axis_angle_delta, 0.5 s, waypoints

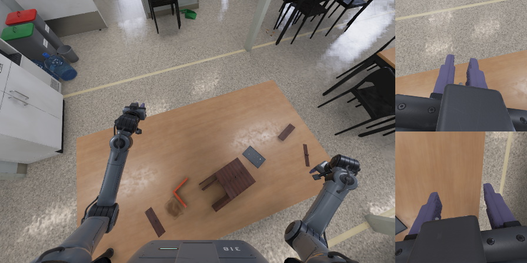R 257 -674 221, -20 -24 -95, -83 -48 29, 66. L 621 317 374, 82 11 -57, 1 -98 -17, 22. Base. Head 0 68. Camera 217 0 993, 38 0 -93, 0 -100 0

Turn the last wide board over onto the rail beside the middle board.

right position: 1.0 -9.8 0.3; rotation: 0.79 -0.61 0.03 14.6; gripper: 7.0
left position: 0.0 0.0 0.0
base: 0.0 0.0 0.0
